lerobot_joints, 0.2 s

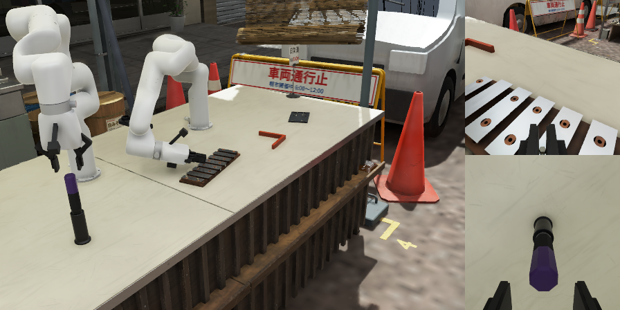R joints 19 -6 -52 116 -5 68 12, 435 -587 257, 0 0 -100, -68 -73 0, 54. L joints 69 49 5 97 -61 93 152, 393 -27 49, 68 68 -28, 71 -71 0, 6. Camera 1492 -1143 757, -58 70 -41, 78 63 -3
{"right_j1.pos": 19.0, "right_j2.pos": -6.2, "right_j3.pos": -51.6, "right_j4.pos": 116.3, "right_j5.pos": -5.0, "right_j6.pos": 67.7, "right_j7.pos": 12.4, "right_grip.pos": 60, "left_j1.pos": 68.8, "left_j2.pos": 48.7, "left_j3.pos": 4.8, "left_j4.pos": 97.4, "left_j5.pos": -60.7, "left_j6.pos": 93.4, "left_j7.pos": 151.5, "left_grip.pos": 7}

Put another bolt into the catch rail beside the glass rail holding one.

{"right_j1.pos": 19.0, "right_j2.pos": -6.2, "right_j3.pos": -51.6, "right_j4.pos": 116.3, "right_j5.pos": -5.0, "right_j6.pos": 67.7, "right_j7.pos": 12.4, "right_grip.pos": 60, "left_j1.pos": 68.8, "left_j2.pos": 49.0, "left_j3.pos": 4.8, "left_j4.pos": 97.3, "left_j5.pos": -60.7, "left_j6.pos": 93.3, "left_j7.pos": 151.6, "left_grip.pos": 0}
